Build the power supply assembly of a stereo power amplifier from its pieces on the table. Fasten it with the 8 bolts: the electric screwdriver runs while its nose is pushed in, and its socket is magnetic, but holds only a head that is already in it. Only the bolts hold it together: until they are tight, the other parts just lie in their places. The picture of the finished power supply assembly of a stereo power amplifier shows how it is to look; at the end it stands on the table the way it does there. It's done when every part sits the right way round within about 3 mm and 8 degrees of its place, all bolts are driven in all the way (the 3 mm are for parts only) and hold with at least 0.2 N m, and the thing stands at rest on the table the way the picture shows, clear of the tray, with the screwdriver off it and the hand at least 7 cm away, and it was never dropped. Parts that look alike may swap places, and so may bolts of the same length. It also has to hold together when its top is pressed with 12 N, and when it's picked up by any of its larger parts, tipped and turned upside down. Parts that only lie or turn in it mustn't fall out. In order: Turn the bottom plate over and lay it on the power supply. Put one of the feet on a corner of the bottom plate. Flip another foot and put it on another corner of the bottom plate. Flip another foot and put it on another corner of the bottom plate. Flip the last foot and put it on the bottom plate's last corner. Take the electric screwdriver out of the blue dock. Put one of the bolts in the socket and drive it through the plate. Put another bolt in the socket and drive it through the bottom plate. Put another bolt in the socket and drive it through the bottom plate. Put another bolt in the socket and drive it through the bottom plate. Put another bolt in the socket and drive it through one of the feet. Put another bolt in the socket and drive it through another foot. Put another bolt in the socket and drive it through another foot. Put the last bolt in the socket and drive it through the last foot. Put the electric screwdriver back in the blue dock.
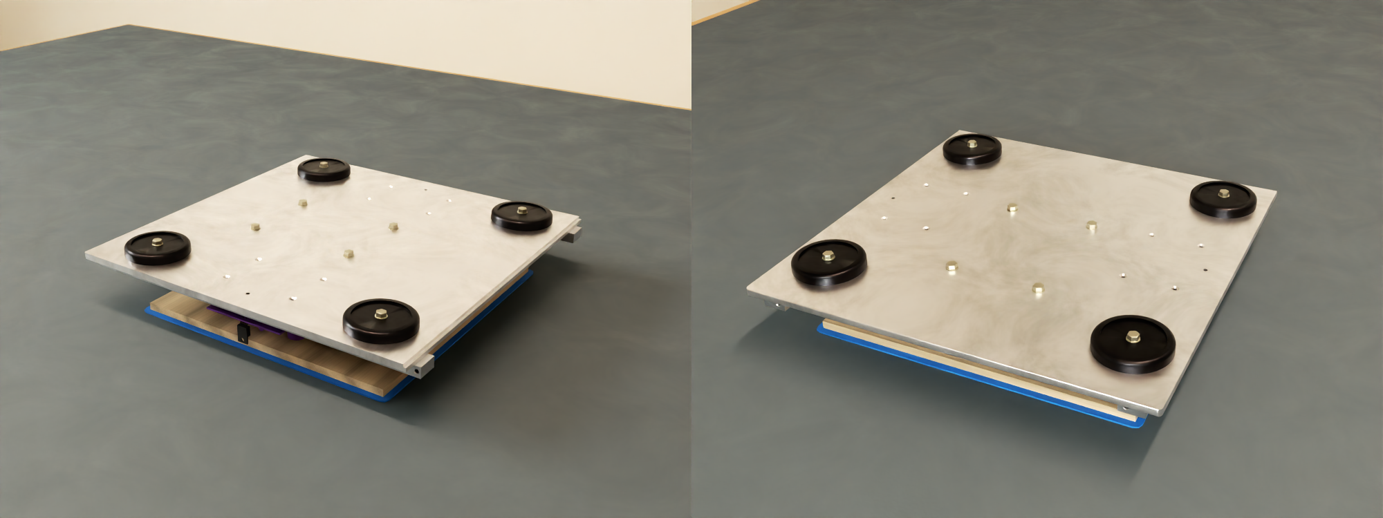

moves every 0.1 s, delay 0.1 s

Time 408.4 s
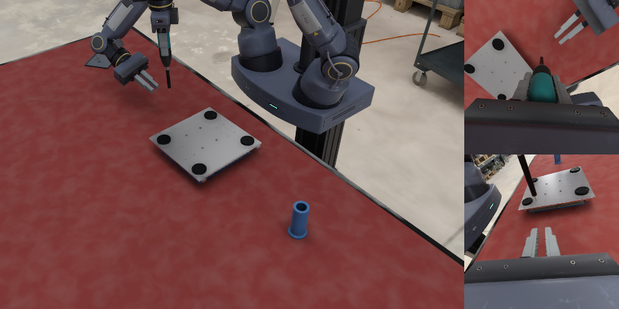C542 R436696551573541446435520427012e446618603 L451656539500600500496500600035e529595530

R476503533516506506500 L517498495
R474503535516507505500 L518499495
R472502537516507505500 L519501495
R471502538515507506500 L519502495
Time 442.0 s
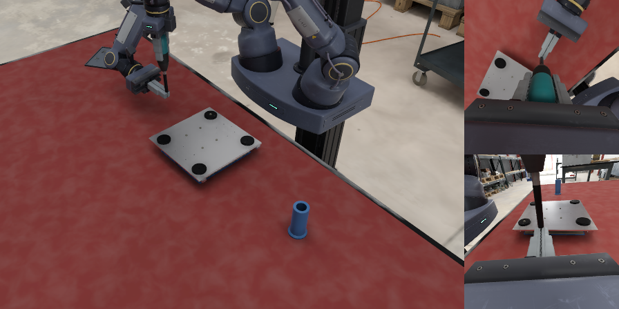C542 R448694539576516437436500423001e443623604 L448660539500600501530499595035e526598528

hold
hold
hold
hold
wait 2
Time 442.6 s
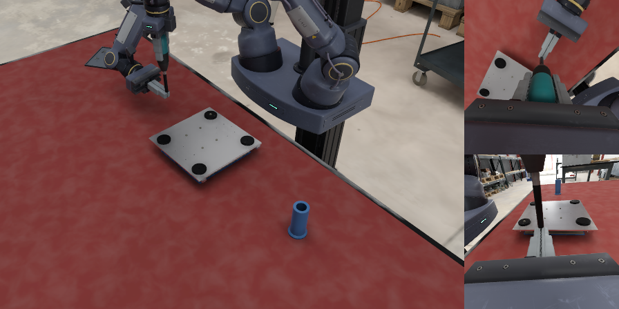C542 R448694539576516437436500423001e443623604 L448660539500600500530500595035e526598528

hold
hold
hold
hold
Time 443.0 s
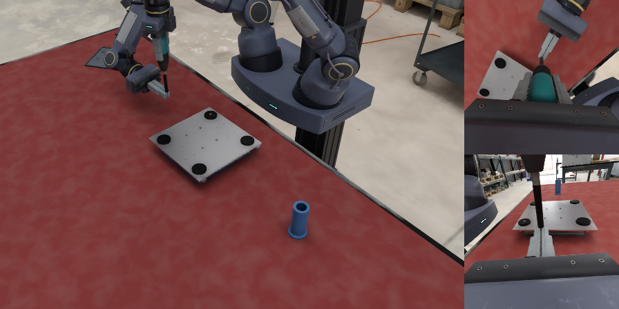C542 R448694539576516437436500423001e443623604 L448660539500600501530499595035e526598528

hold
hold
hold
hold
hold
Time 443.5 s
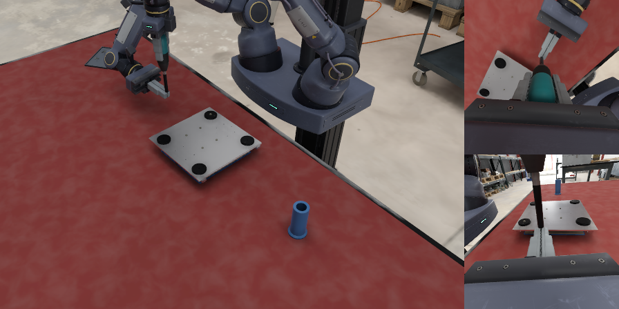C542 R448694539576516437436500423001e443623604 L448660539500600500530500595035e526598528

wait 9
R502500500500500501514
R502500500500500501511
hold
R501499500
hold
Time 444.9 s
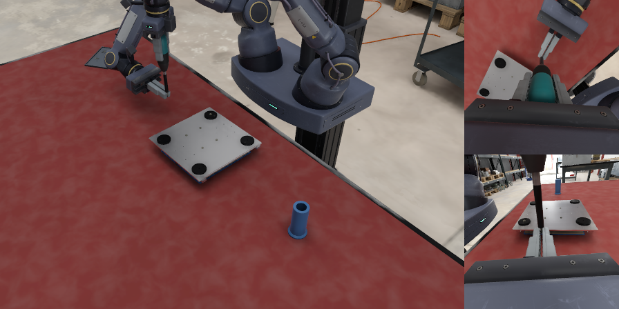C542 R448694539576516437436500423011e443623604 L448660539500600500530500595035e526598528

hold
R499499502e500501496
R494500506 L502497500
R491501507503501500500 L502495500
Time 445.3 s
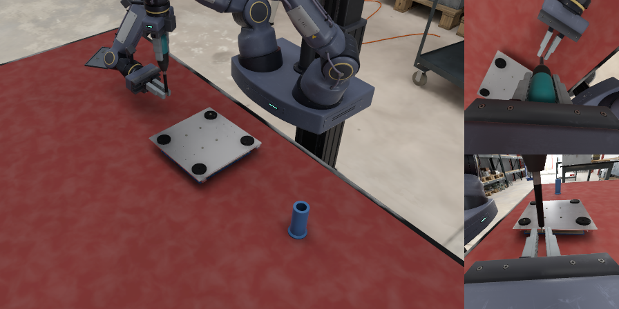C542 R447694540576516437436500423012e444623603 L448660539500600500530500595035e526598528

R493501507508502499500 L501494501
R495500507512502498500 L501494501
R494501508516503497500 L502494500
R492502511518504497500 L502494498
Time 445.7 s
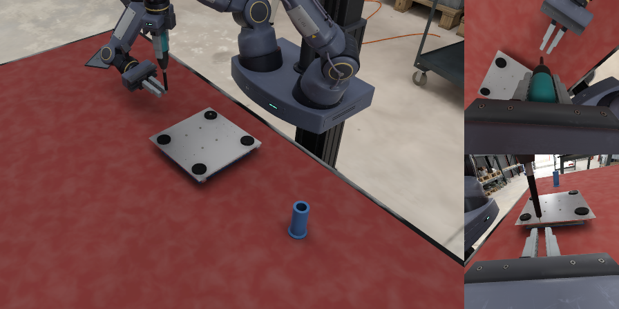C542 R443695543574523437434512426012e444622604 L448659539500600500530500595035e526598528

R490502513518504498500 L501494495
R487502515518505498500 L501495493
R487501516517506498500 L502497491
R487501517517506498500 L502497490
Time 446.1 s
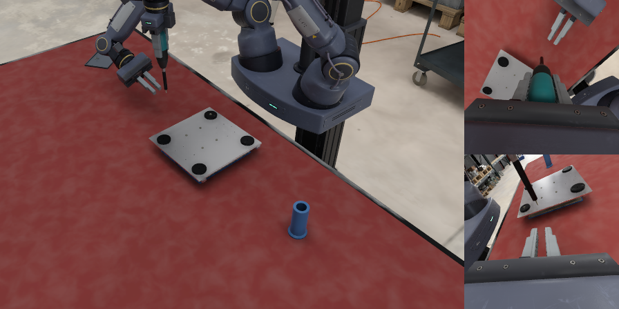C542 R438696549571537440430534437012e447618603 L448657537500600500530500595035e526598528

R486501519517507498500 L503497489
R484502521517507498500 L503498488
R482502522517508499500 L502499487
R482502522516508499500 L501499486
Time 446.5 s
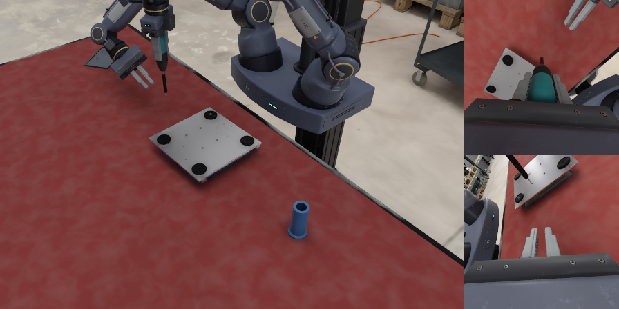C542 R431697558567550444426550456012e448615604 L448657532500600500530500595035e527598526

R482501523516509499500 L501499486
R482500525516509499500 L502500486
R479500527516509500500 L502500485
R479502528515510500500 L501500485
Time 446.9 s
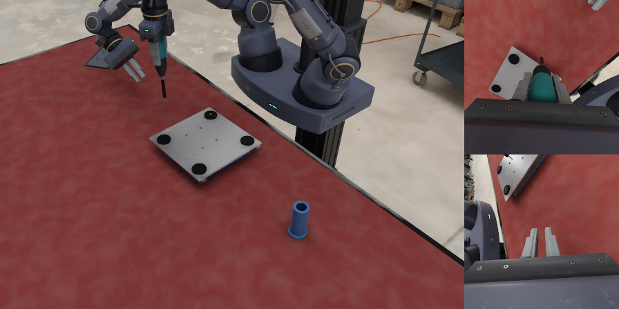C542 R422698569560562449422559480012e449614605 L448657526500600500530500595035e527598523

R480503527515511500500 L501501485
R480503527515511500500 L501501486
R479502529515511500500e496506498 L502500486
R479501529514512500500 L502501486
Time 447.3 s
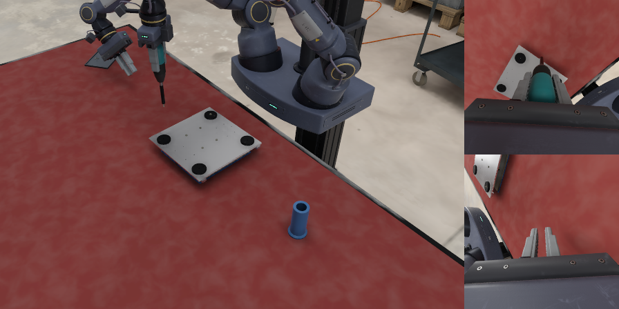C542 R412700581552573456421561507012e448615606 L448658520500600500530500595035e527599521

R479500528514512501500 L502501487
R479500528514513501500 L502502487
R480500527513513502500 L503502488
R480501527513513502500 L503502487
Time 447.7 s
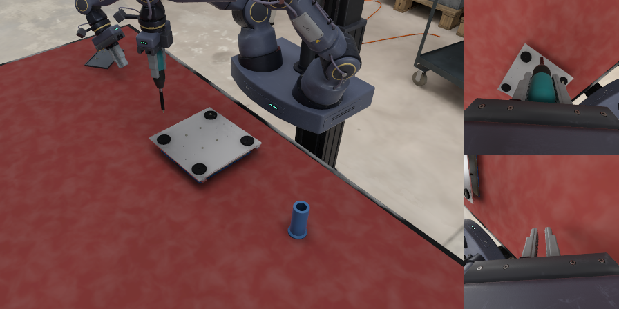C542 R402700593544581463425557534012e446617606 L448659514500600500530500595035e527600518

R480501526513513502500 L502502487
R481502526512514502500 L502503487
R480501527512514503500 L503503487
R481502526511514504500 L503503488
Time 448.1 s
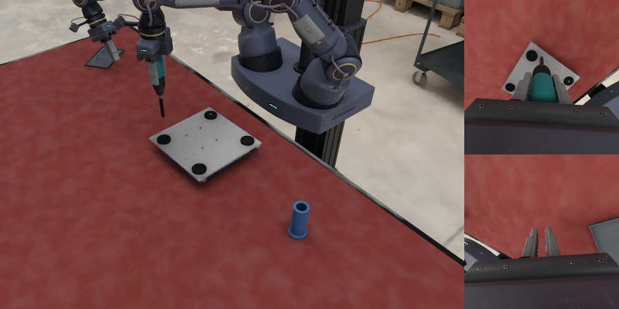C542 R393701605535589471434546559012e444619607 L448661508500600501530500595035e527601516

R482504526511515504500 L502505488
R482505527511515504500 L501506489
R483505525510515504500 L501506491
R483505524510515505500 L502506492
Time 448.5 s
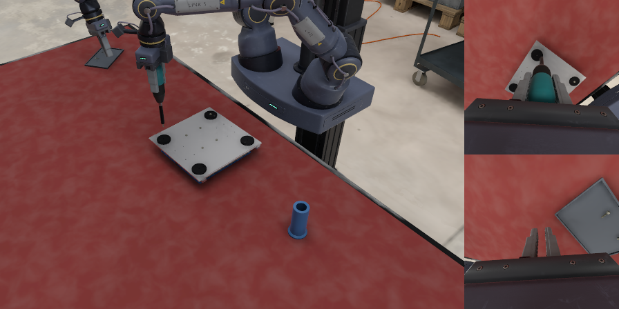C542 R384703617525595479447531579012e442623609 L448664503500600501530500595035e527602513

R484505522509515505500 L502506493
R485505520509515505500e496510497 L501505494
R487505517508516506500 L501505497
R488506514508516506500 L502505498
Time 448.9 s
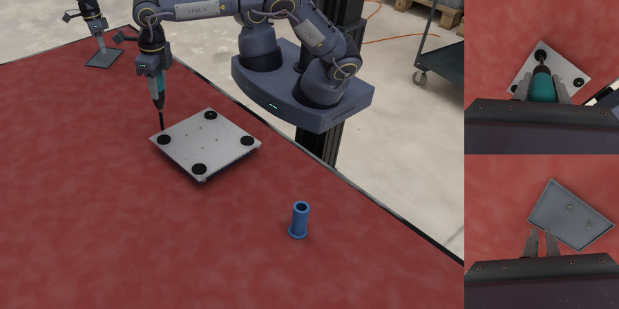C542 R377706626514598488466516593012e441626609 L448667501500600500530500595035e527603512

R489506514508516506500 L502504499
R491505513507515506500 L501503499
R494504510506513506500 L501503499
R496506507504510505500 L502502500
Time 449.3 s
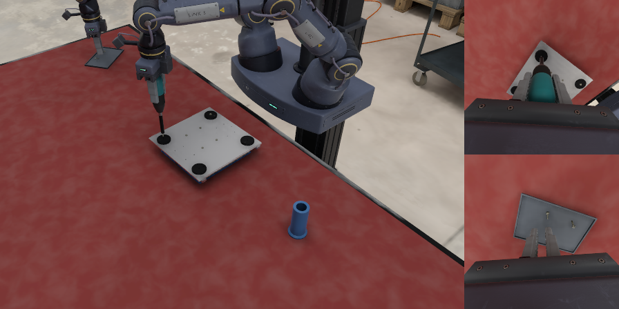C542 R372709632504600497488503599012e440628607 L448670500500600500530500595035e526603511

R498509504502505503500 L502501500
R499509504
L501499500
hold
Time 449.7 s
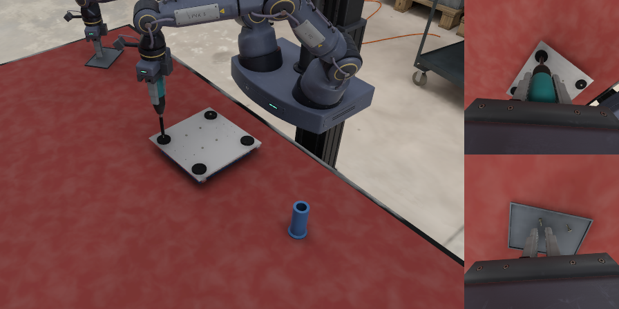C542 R371713634500600500495500600012e440629606 L448671500500600500530500595035e526604511

R502498499
hold
R501499500
hold
hold
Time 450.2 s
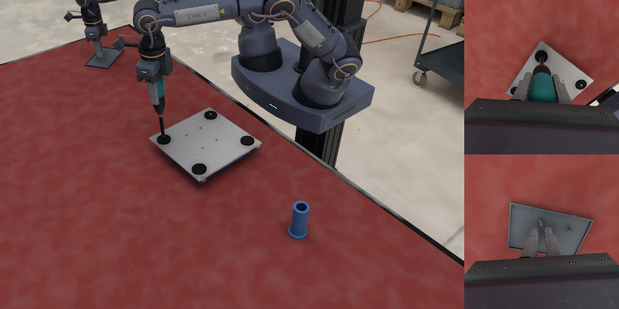C542 R371713634500600500494500600012e440629606 L448671500500600500530500595035e526604511

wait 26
L502499500
L502500499
L502501499
L502502499
L502501500
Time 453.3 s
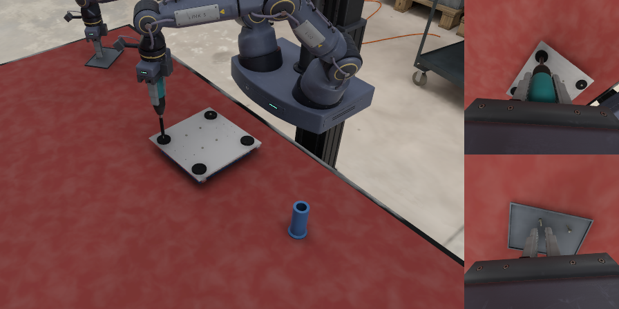C542 R371713634500600500494500600012e440629606 L449671500500600500530500595035e526604511

L502499501
hold
L500498499
hold
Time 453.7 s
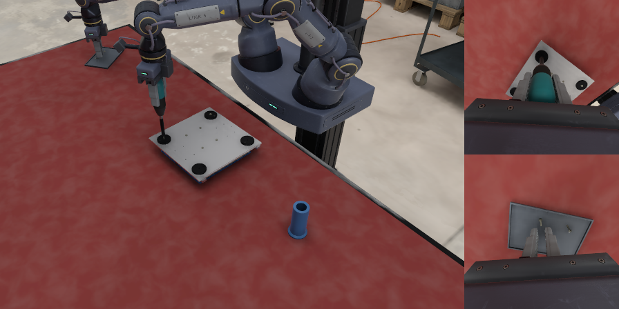C542 R371713634500600500494500600012e440629606 L449672500500600500530500595035e526604511

L503499498
hold
L502498500
hold
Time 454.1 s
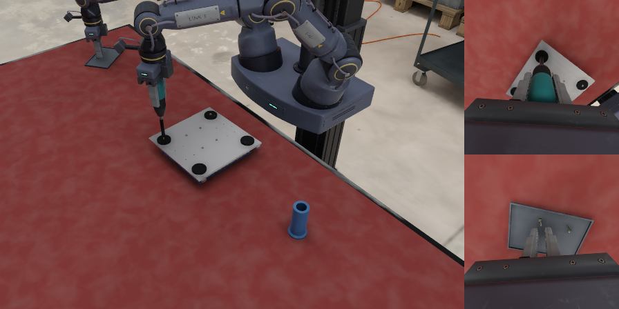C542 R371713634500600500494500600012e440629606 L449672499500600501530500595035e526604511

L501499501
L501500500
hold
hold
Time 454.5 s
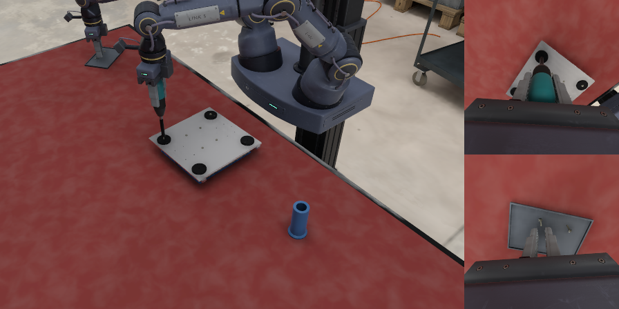C542 R371713634500600500494500600012e440629606 L449672500500600500530500595035e526604511

hold
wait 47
R499502499 L501500500
R497506499500499500500 L501501499
R497506499 L501501499
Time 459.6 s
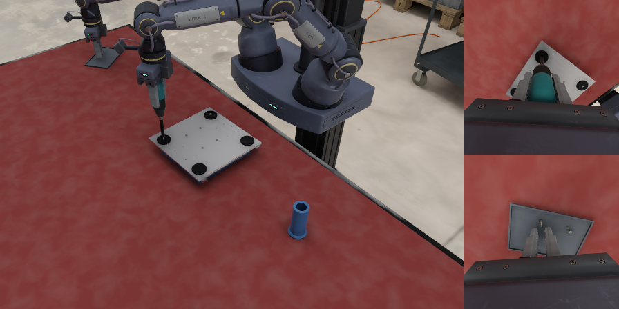C542 R370714634500600500494500600012e440630606 L448673500500600500530500595035e526604511

R500505500 L501500500
R502503500
R502501500500500501488 L500499500
R501500500 L501500500
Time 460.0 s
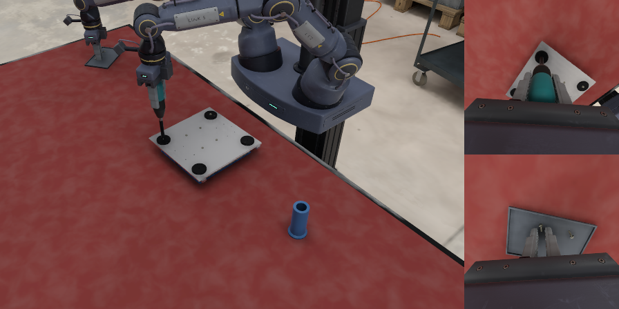C542 R369717634500600500494500600012e439632606 L448674500500600500530500595035e526604511

R501499500500500500500 L503500499
L503500500
L502500502
L501500502
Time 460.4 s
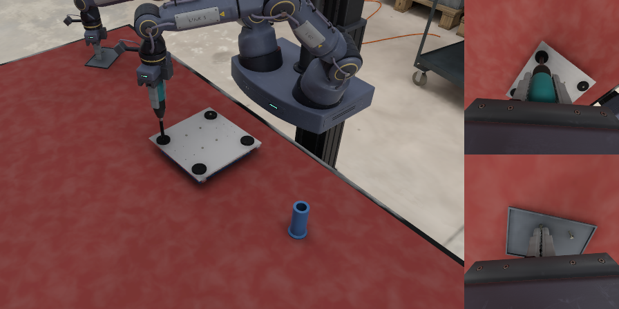C542 R369717634500600500494500600002e439632606 L448674499500600500530500595035e526604511

L500500500
hold
L501500500
L502501500
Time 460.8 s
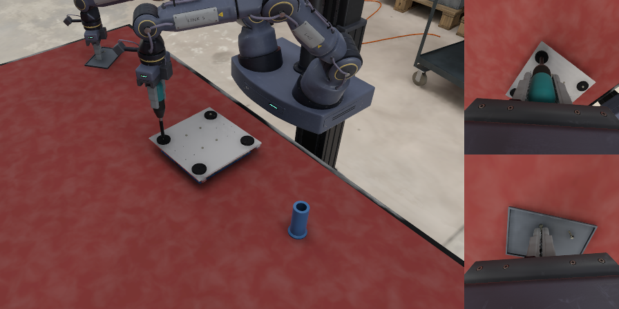C542 R369717634500600500494500600002e439632606 L448674500500600500530499595035e525605511

L502503500
L502504500
L502504499
L502504499
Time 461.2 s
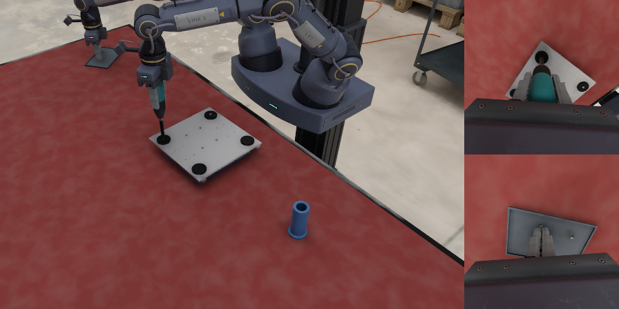C542 R369717634500600500494500600002e439632606 L448674500500600500530500595035e526604511

hold
hold
hold
hold
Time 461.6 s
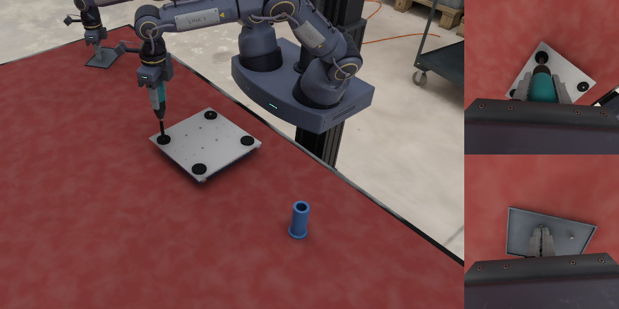C542 R369717634500600500494500600002e439632606 L448675500500600501530500595035e526604510

hold
hold
hold
hold
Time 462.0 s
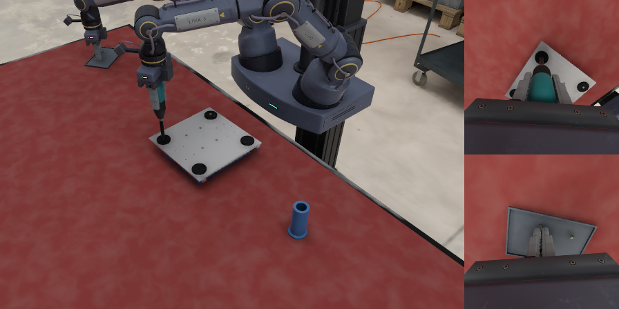C542 R369717634500600500494500600002e439632606 L448675500500600501530500595035e526604510

hold
hold
hold
hold
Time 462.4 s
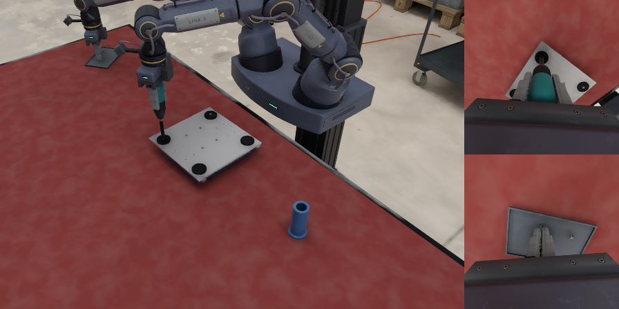C542 R369717634500600500494500600002e439632606 L448675500500600501530500595035e526604510

hold
hold
hold
hold
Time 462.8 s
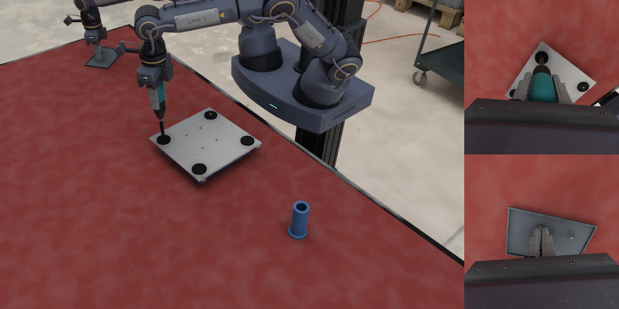C542 R369717634500600500494500600002e439632606 L448675500500600501530500595035e526604510

hold
hold
hold
hold
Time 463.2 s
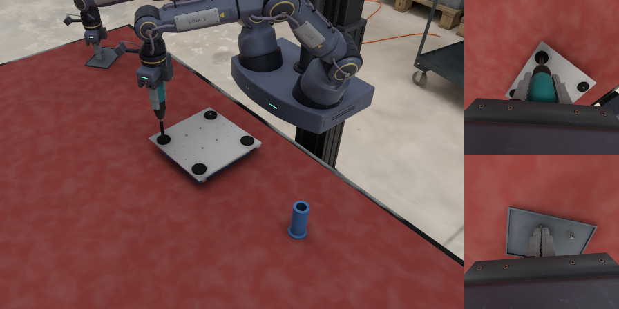C542 R369717634500600500494500600002e439632606 L448675500500600501530500595035e526604510

R501497500
R501491499 L502503500
R501486499500499500500
R502486498498496499500 L501503500
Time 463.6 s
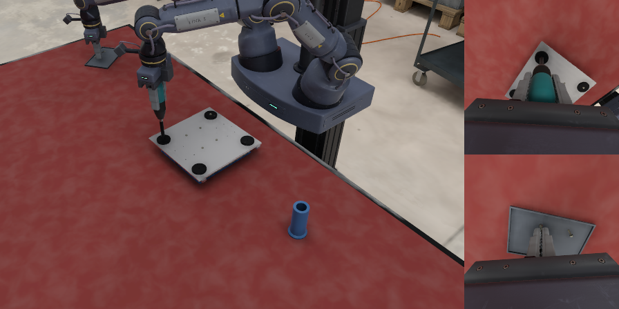C542 R369714634500600500493500600002e439631606 L448675500500600500530500595035e526604510

R504488496496492497500
R507489493493488496500
R510490490491486495500 L502503500
R512491487490484496500
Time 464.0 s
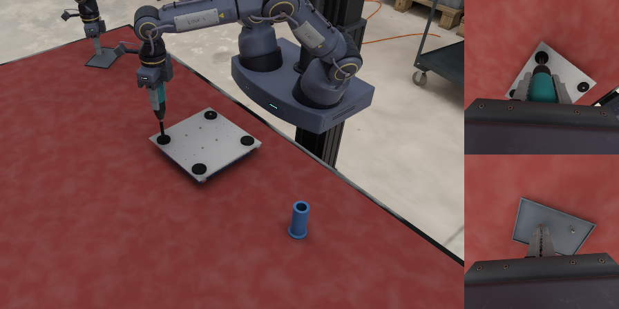C542 R371710631505600492480508598002e439629609 L448675500500600500530500595035e526605511

R514492484490484496500 L501502499
R517492481490485496500
R519493479489485497500 L501503500
R520493476488485498500e504492498
